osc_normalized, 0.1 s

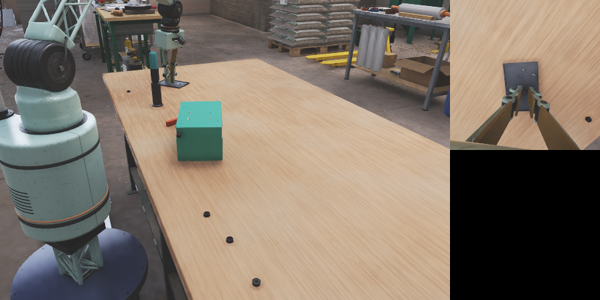R 796 130 30, 2 11 -99, -99 16 0, 17. Base. Camera -607 -960 538, 78 43 -46, 48 -88 0

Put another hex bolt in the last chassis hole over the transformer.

[0.000, 0.000, 0.025, 0.000, 0.000, 0.000, 0.80, 0.000, 0.000, 0.000]
